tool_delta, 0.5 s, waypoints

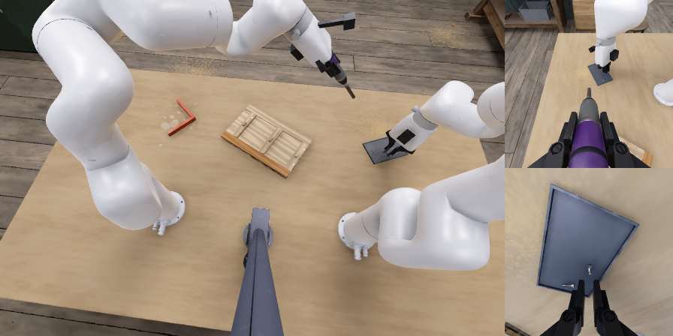R 521 733 411, -17 98 -13, 62 0 -79, 11. L 228 463 538, 73 68 -9, -12 0 -99, 29. Camera 785, 0 91 41, 100 0 0

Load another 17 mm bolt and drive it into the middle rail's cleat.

R500500500 L512489525500501500471
